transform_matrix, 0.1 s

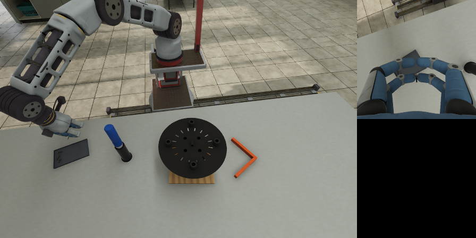R 814 -443 140, -32 -7 -95, 21 97 -14, 1, tips 18 -9 129, 18 8 129, -18 9 129, -18 -9 129. Base. Camera 1235 -47 672, -62 6 -78, 13 99 -3
matrix: -0.926 0.207 -0.315 0.814 0.239 0.969 -0.066 -0.443 0.292 -0.136 -0.947 0.140; gripper: 0.001; thumb: 0.018 -0.009 0.129; index: 0.018 0.008 0.129; middle: -0.018 0.009 0.129; ring: -0.018 -0.009 0.129
base: 0.000 0.000 0.000

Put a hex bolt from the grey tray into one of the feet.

matrix: -0.913 0.008 -0.408 0.806 0.081 0.983 -0.162 -0.405 0.400 -0.181 -0.899 0.176; index: 0.018 0.008 0.128; middle: -0.018 0.007 0.128; ring: -0.018 -0.008 0.128
